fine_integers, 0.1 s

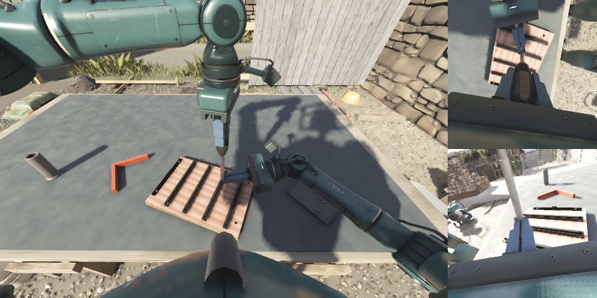R 411 -6 110, -14 98 -11, 99 14 0, 2. L 409 3 269, 0 -1 -100, -96 27 0, 30. Base. Head 0 43. Camera 112 0 504, 73 0 -68, 0 -100 0
41050,-579,10966,-11817,-13565,-10580,157,40875,341,26922,18971,-24957,32,2973,0,0,0,17,7494

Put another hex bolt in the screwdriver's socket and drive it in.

41058,-568,11125,-11787,-13522,-10602,5,40875,347,26823,20974,-23302,41,0,-1,-4,-1,-5,7493
